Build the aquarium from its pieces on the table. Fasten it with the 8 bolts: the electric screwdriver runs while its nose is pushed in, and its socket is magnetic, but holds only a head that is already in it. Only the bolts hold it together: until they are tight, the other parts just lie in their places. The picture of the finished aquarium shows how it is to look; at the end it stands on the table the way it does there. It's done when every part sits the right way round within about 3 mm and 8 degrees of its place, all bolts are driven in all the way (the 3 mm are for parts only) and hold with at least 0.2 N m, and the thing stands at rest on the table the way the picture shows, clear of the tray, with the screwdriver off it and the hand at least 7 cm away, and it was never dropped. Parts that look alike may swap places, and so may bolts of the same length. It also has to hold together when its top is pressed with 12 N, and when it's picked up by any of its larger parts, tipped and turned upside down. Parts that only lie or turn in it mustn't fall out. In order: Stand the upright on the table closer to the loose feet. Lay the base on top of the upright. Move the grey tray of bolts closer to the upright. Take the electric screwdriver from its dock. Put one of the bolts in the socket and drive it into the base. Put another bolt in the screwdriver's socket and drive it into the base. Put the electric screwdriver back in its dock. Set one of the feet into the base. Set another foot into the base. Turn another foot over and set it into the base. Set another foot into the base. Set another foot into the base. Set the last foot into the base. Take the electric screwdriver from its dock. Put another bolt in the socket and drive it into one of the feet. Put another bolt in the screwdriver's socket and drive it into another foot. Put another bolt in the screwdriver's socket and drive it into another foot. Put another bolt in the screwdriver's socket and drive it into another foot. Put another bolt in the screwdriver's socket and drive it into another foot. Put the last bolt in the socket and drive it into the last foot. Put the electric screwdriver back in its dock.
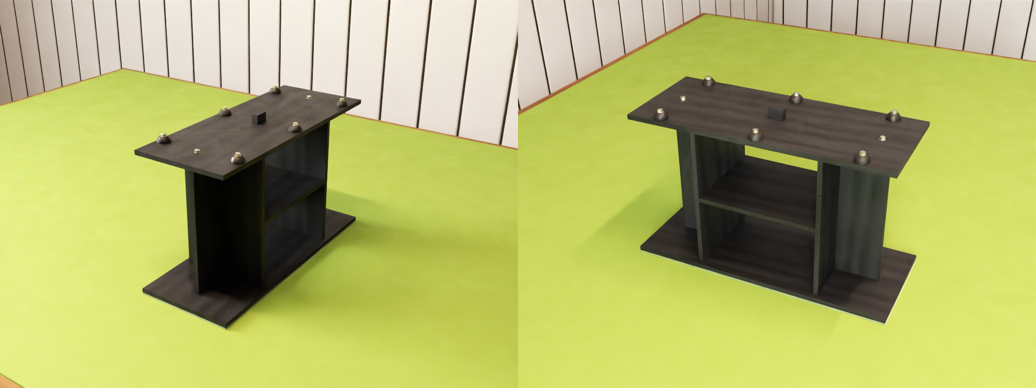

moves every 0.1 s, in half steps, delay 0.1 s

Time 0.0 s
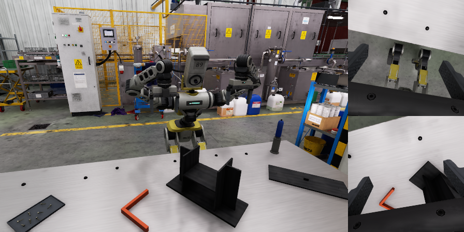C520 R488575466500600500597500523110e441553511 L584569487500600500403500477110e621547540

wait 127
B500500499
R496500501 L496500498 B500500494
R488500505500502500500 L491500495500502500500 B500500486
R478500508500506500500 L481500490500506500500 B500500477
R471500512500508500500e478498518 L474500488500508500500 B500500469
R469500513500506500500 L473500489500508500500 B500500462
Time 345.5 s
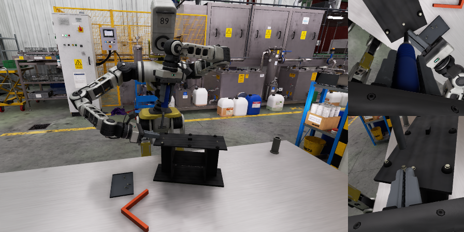C520 R482595443591530529530500405002e382563477 L490555444484599496428486432030e556510488

L500500500
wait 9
L497502500
L494506502
L493512504
L491514502
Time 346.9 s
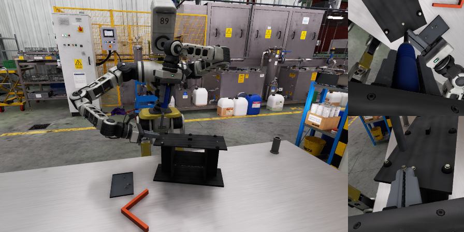C520 R482595443591530529530500405002e383563477 L489556444484599497428486432030e556510488

L491514502
L494512502
L497508500
L499506498
L499504498e498496501
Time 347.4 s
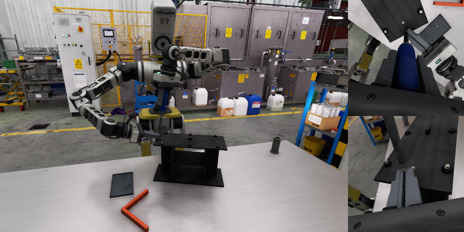C520 R482595443591530529530500405002e383563477 L487559445484599497428486432030e555512487

hold
L500502500
L500504500
L500508500
L499510498
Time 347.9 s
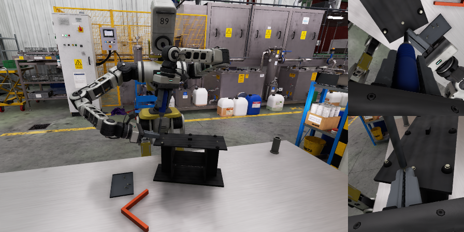C520 R482595443591530529530500405002e382563477 L487561445484599496428486432030e555512487

L499514498
L499514498
L499514498
L499512498
L499508498
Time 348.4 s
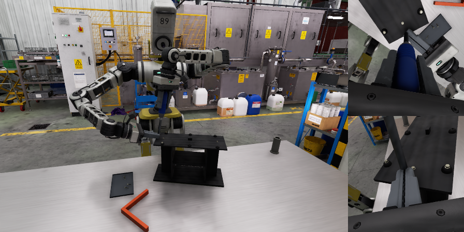C520 R482595443591530529530500405002e382563477 L487562445484599496428486432029e555512487

L499506498
L500504500
L500502500
hold
hold
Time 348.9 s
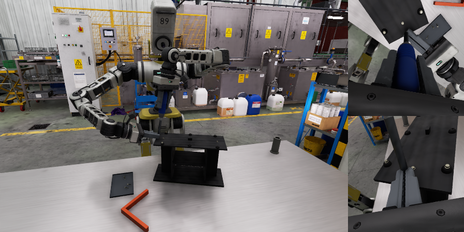C520 R482595443591530529530500405002e382563477 L487562445484599496428486432029e555512487

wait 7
R500502500
R500502500500500503515
R500500500501500502512
R500500500500500500500
hold
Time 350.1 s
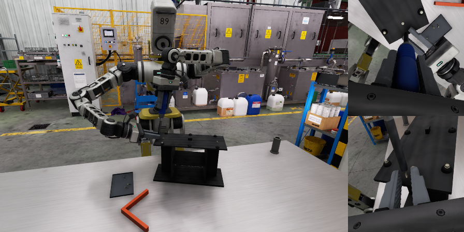C520 R482595443591531529530500405014e382563477 L487562444484599497428486432029e555512487

L500494500
L501486502
L503478500
L506476501
L504480502
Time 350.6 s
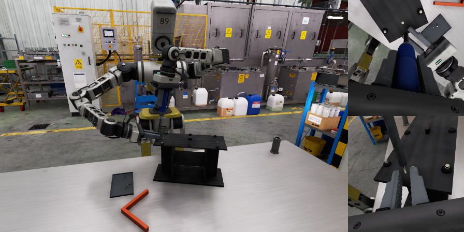C520 R482595443591531529530500405014e382563477 L487559445484599497428486432029e555511487

L501488502
hold
hold
hold
hold
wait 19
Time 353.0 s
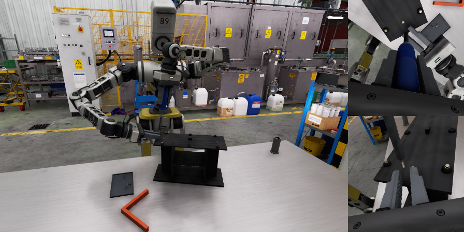C520 R482595443591531529530500405014e382563477 L487557445484599497428486432029e555510487

hold
R499500498 L500498500
R496496498 L502494499
R492492496498500501500 L504488499
R486490496493498504500 L512486495502500499500
R479496494484494506500 L523486486
R471506490474490509500e489478499 L535488476502500496500
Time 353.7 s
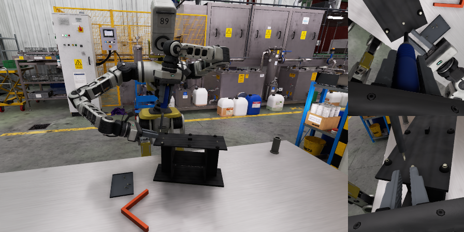C520 R479594442589535528532495405014e381560477 L490555443485599497428487432029e556510488

R467518488462486514500 L547492469502500493500
R463534487450478518500 L558502460502500490500
R462548485445472522500 L563508453502500490500e496502498
R460554484442466525500 L564512452502500490500
R459556485441462526500 L563510453501500489500
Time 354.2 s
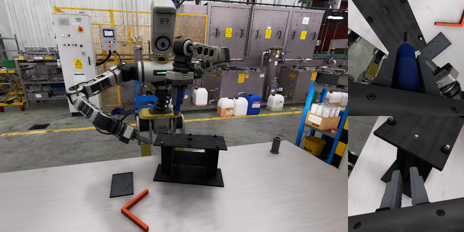C520 R469604438574562524556462426014e379556476 L506556432493600500427495432029e555511487

R460556486443458529500 L553510461502500490500
R457556486447454531500 L543506470502500493500
R459556485452450530500 L530504480501500494500
R459554485456446531500e514490486 L519502489
R458552483460444533500 L508500494
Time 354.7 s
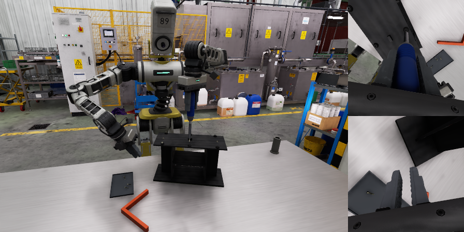C520 R457620434544589514589459483014e382554474 L516558425499600502427500432029e552513486

R458550483466444534500
R457550486470444536500
R460546486476446533500 L498498501
R467538488483454530500
R475528489489464525500
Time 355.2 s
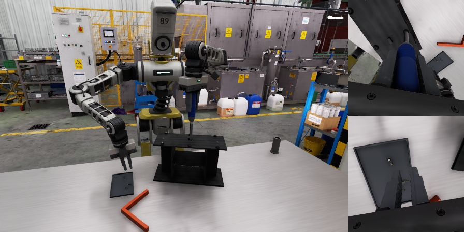C520 R446633430509600503592490539014e387554470 L517558424499600502427500432029e552513486

R482518491493476516500
R489512496496486511500
R494506499497494505500
R498502501498498501500
hold
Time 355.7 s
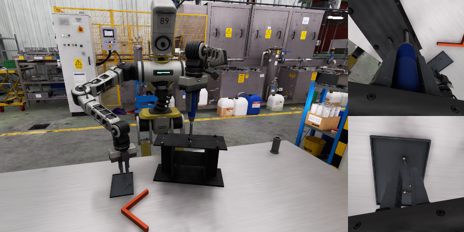C520 R443636429500600500586500551014e389555469 L517558424499600502427500432029e552513486

hold
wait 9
R500504500 L498500501
R500508500500498500496 L497504503
R500516500e505500496 L497508503
R501520502500498500500 L498508504502500499500
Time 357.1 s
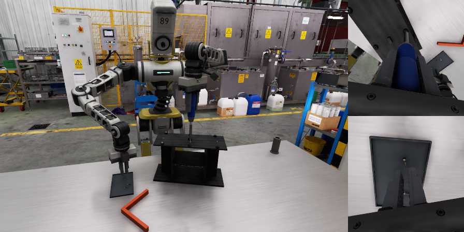C520 R443638429500600500586500551009e390555468 L516559425499600501427500432029e552513486

R501520502 L498508504
R498520501500498500500 L497506503
R498518501 L498504501
R500514500 L500502500
R500510500
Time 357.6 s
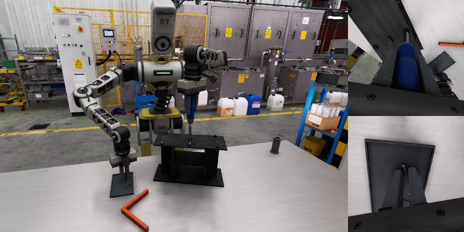C520 R443643429500600500585500552009e391557468 L516561425500600502427501432029e553514486

R500508500
R501506502 L500502500
R501504502 L500506500
hold
hold
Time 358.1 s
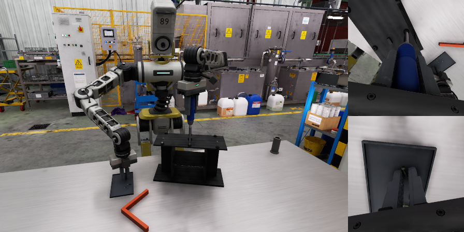C520 R443644429500600500585500552009e392558468 L516562425500600502427501432029e553515485

R500500500500500500490
hold
hold
hold
hold
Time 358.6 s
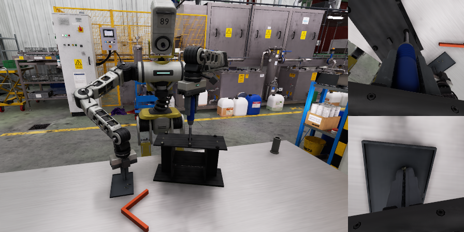C520 R443644429500600500585500552002e392558468 L516562425500600502427501432029e553515485

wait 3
L500500500
L500502500
L500504500
L500504500
L500504500
L500504500
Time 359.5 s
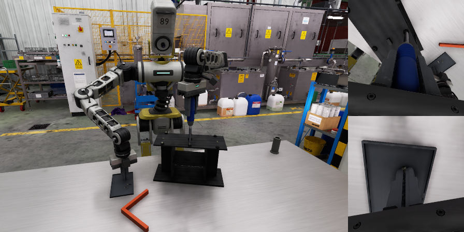C520 R443644429500600500585500552002e392558468 L516563425500600502427501432029e553515485

hold
hold
L500502500
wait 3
L497502500
L496502501
L493502501
hold
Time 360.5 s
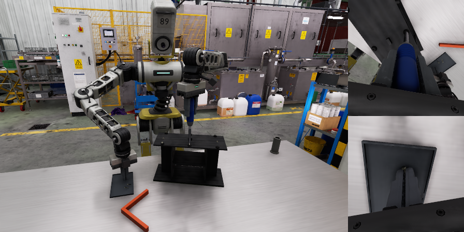C520 R443644429500600500585500552002e392558468 L515563425500600502427501432029e553515485

L498500501
Le504494502
L500500500
hold
hold
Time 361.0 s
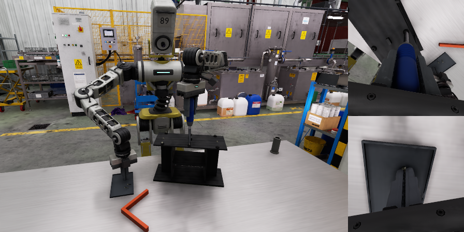C520 R443644429500600500585500553002e392558468 L515563425500600502427501432029e553515485

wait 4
R500496500 L500502500
R500490500 L500504500
R503478500502504499500 L501506502
R507466499502510496500 L503510500
R514450501503518495500 L502512499
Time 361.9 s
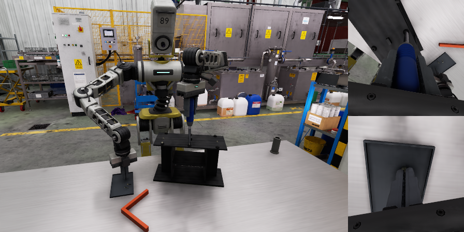C520 R444641429501600500586499550002e390556468 L515563425500600502427501432029e553515485

R523436502505528491500 L500512500
R534424503508540488500
R542416507513552484500 L500510500
R548408504517560483500
R551406505520562483500e501472492 L500510500
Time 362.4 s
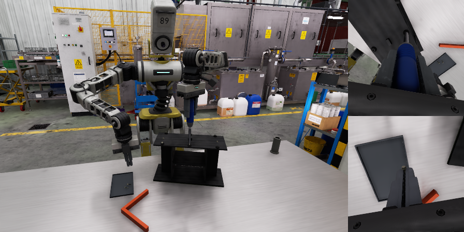C520 R452620430513599505598486515002e388550468 L515564425500600502427501432029e553515485

R555406504521562485500
R556406505524562485500
R559414505527562485500
R565428506530562486500
R573448507533562486500 L500510500
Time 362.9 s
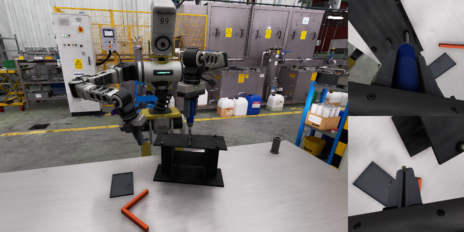C520 R468595432533594513585477453002e391545465 L515564425500600502427501432029e553515485

R583468509534560487500e533498483
R586490509534554490500
R582506507532548492500
R570518506528540493500
R555522504522530495500 L500510500
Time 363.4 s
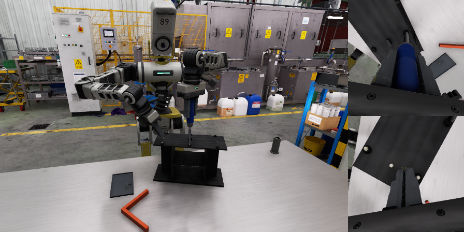C520 R490590434550584520548492413002e402547461 L515564425500600502427501432029e553516485

R537522503515520496500
R520520502509510498500 L500510500
R507518499
R502514499 L500510500
R500510500
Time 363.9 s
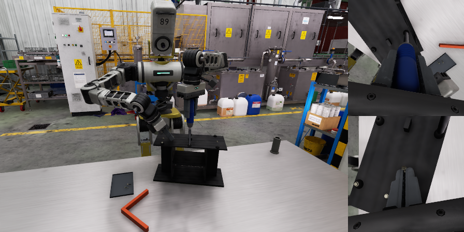C520 R498596435554581522536500407002e406551460 L515565425500600502427501432029e553516485

R500506500 L500510500
R500506500
R500506500500500500500
L500510500
hold
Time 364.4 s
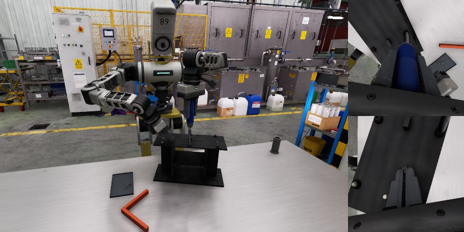C520 R498596435555581521536500407002e406551460 L515565425500600501427501432029e553516485

L500512500
hold
hold
hold
hold
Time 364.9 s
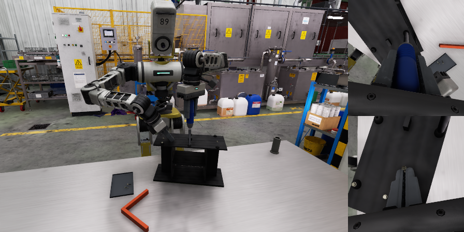C520 R498596435555581521536500407002e406551460 L515565425500600501427501432029e553516485

hold
hold
hold
L500510500
hold
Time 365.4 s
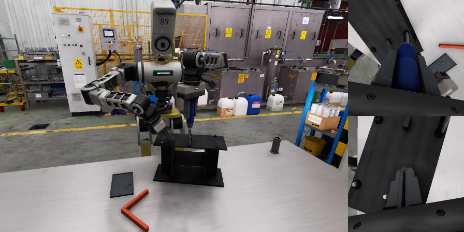C520 R498596435555581521536500407002e406551460 L515565425500600501427501432029e553516485

hold
hold
hold
L500510500
hold
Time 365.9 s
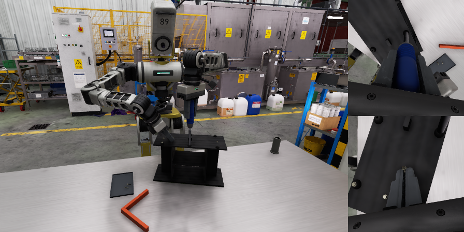C520 R498596435555581521536500407002e406551460 L515565425500600501427501431029e553516485

hold
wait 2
L500504500
L500500500
L500500500
L500502500
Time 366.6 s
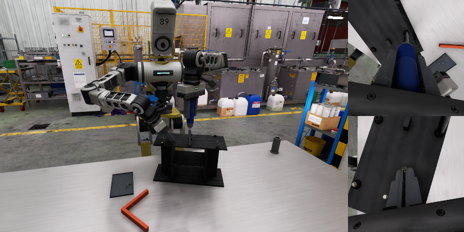C520 R498596435555581521536500407002e406551460 L515565425500600501427501432029e553516485

L500502500
hold
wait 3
L500500500
L500494500
L500484500
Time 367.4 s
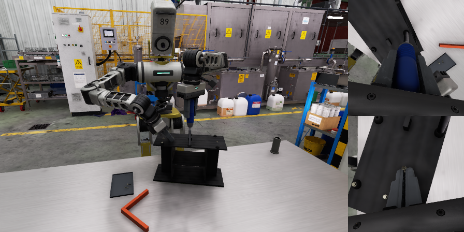C520 R498596435555581521536500407002e406551460 L516565425500600502427501432029e553516485

L501470502e497480503
L505464503
L516470510
L529476520
L541486531
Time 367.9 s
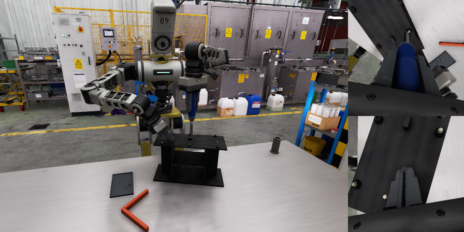C520 R498596435555581521536500407002e406551460 L519557428500600502427501432029e557512487

L548496538
L548506538
L541512534e553500529
L529512525
L518506516
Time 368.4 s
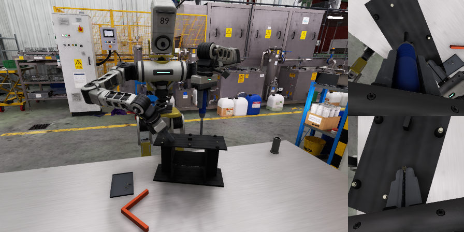C520 R498596435555581521536500407002e406551460 L530559437500600502427501432029e572511495

hold
hold
hold
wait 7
L500500500
L500502500
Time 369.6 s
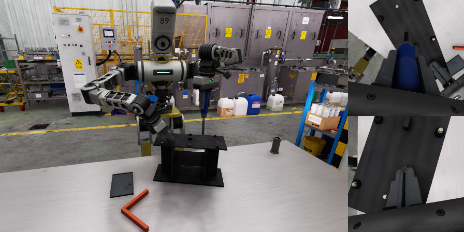C520 R498596435555581521536500407002e406551460 L531559438500600502427501432029e573512495

L499506498
L497508497
L495510497
L493512498
L492514496
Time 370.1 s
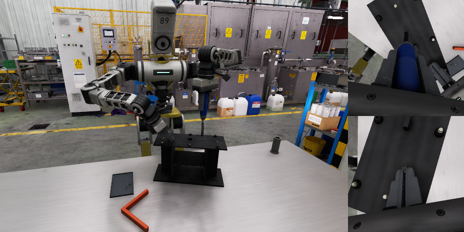C520 R498596435555581521536500407002e406551460 L530562438500600502427501432029e572513495

L492512496
L495512497
L496510498
L496508498
L496504498
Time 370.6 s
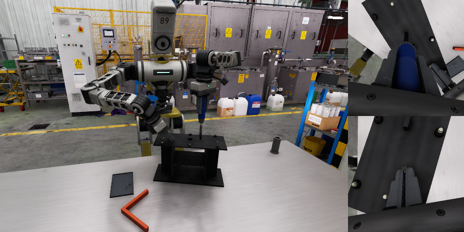C520 R498596435555581521536500407002e406551460 L528565437500600502427501432029e572515493

hold
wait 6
L500500500
L500502500
hold
L502502499
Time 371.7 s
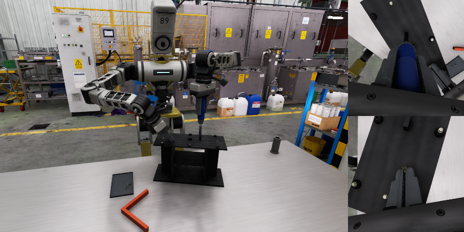C520 R498596435555581521536500407002e406551460 L528566437500600502427501432029e572515493

hold
L500502500
L500502500
L500502500
L500502500
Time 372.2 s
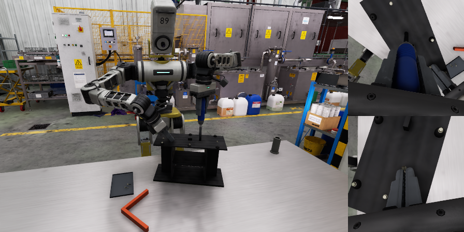C520 R498596435555581521536500407002e406551460 L528566437500600502427501432029e572515493

L500502500
hold
L499504498
hold
R500500500 L500500500
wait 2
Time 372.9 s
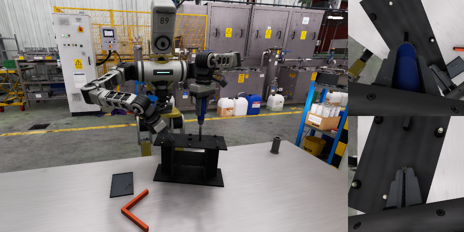C520 R498596435555581521536500407002e406550460 L528566437500600502427501432029e572515493

hold
hold
hold
hold
hold
hold
hold
L502502499
hold
L500502500
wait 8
L500500500
L500496500
L500488500498500501500
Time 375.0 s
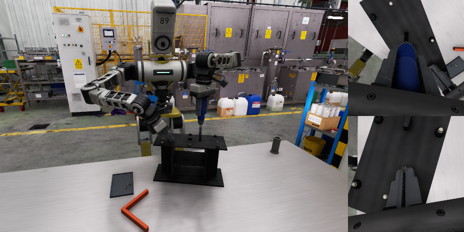C520 R498596435555581521536500407002e406550460 L528566437500600502427501432029e572515493

L498478501497500505500
L499478506495500512500
L499486508492500522500
L499498514490500532500
L497508518485500541500
